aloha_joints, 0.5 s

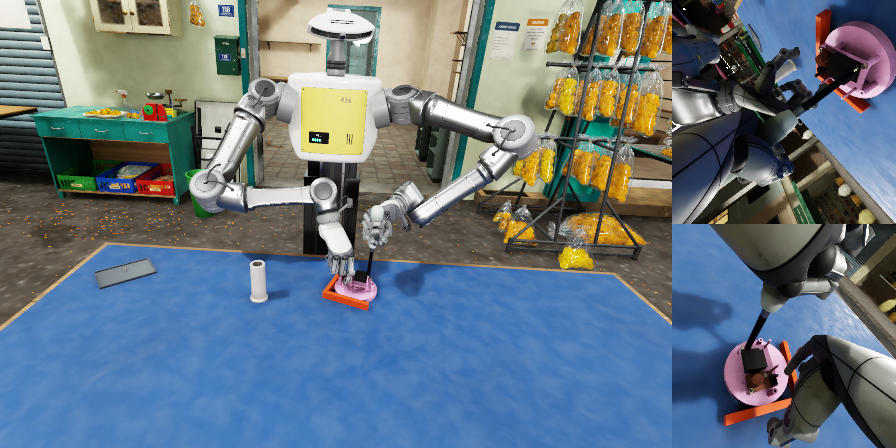R joints 48 26 -75 117 26 -82 65, 502 47 54, -12 -7 -99, 86 50 -13, 43, tips 12 10 131, 17 92 132, 7 47 80, -11 43 71. L joints 70 62 -122 125 -56 -64 42, 551 151 187, 99 8 -11, -7 99 11, 0, tips 19 -52 133, 17 -65 134, 7 -41 78, -10 -37 73. Torso joints 728. Base. Camera 1391 39 628, -90 -1 -43, -3 100 5
[1.215, 1.085, -2.122, 2.181, -0.986, -1.118, 0.738, 0.00, 0.019, -0.052, 0.133, 0.017, -0.065, 0.134, 0.007, -0.041, 0.078, -0.010, -0.037, 0.073, 0.837, 0.461, -1.304, 2.036, 0.449, -1.435, 1.127, 0.42, 0.012, 0.010, 0.131, 0.017, 0.092, 0.132, 0.007, 0.047, 0.080, -0.011, 0.043, 0.071, 0.728, 0.000, 0.000, 0.000]

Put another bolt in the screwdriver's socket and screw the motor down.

[1.211, 1.083, -2.121, 2.178, -0.985, -1.115, 0.741, 0.00, 0.019, -0.055, 0.132, 0.017, -0.064, 0.133, 0.007, -0.043, 0.075, -0.010, -0.041, 0.067, 0.837, 0.461, -1.304, 2.036, 0.449, -1.435, 1.127, 0.42, 0.012, 0.010, 0.131, 0.017, 0.092, 0.132, 0.007, 0.047, 0.080, -0.011, 0.043, 0.071, 0.728, 0.000, 0.000, 0.000]
